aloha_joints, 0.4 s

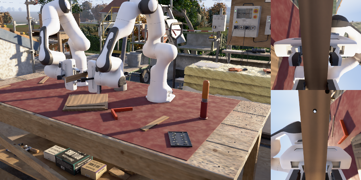R joints -21 26 44 141 104 67 -76, 440 -1 950, 0 100 0, 0 0 -100, 50. L joints 11 14 10 149 110 82 -75, 404 26 951, 0 -100 0, 0 0 100, 33. Camera 1625 1195 1341, -80 -52 -28, -55 84 1
[0.200, 0.246, 0.179, 2.607, 1.919, 1.429, -1.313, 0.42, -0.370, 0.451, 0.772, 2.462, 1.817, 1.176, -1.328, 0.63]

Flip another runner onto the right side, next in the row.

[0.183, 0.220, 0.151, 2.614, 1.830, 1.398, -1.285, 0.00, -0.419, 0.406, 0.748, 2.505, 1.764, 1.219, -1.310, 0.63]
